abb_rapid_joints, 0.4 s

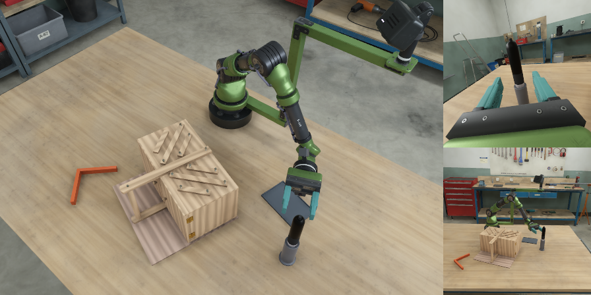R joints -60 45 19 111 -163 100 -58, 301 464 911, 92 40 0, 40 -92 -1, 62. Camera 813 622 1745, -50 -41 -76, -63 77 0
MoveAbsJ [-59.6,45.5,18.5,111.4,-162.9,100.0,-57.5], vmax, fine, tool0;
g_MoveTo 62.5;

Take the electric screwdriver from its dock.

MoveAbsJ [-59.3,49.7,20.7,103.3,-159.0,103.5,-64.5], vmax, fine, tool0;
g_MoveTo 51.5;
